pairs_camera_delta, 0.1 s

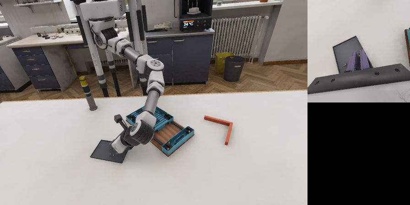R -175 179 720, -61 34 72, 50 -54 68, 10. Base. Camera 573, -8 -81 -58

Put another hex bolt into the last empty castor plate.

position x=+0 y=+3 z=+2 rotation rx=+0.0 ry=-0.1 rz=+0.0
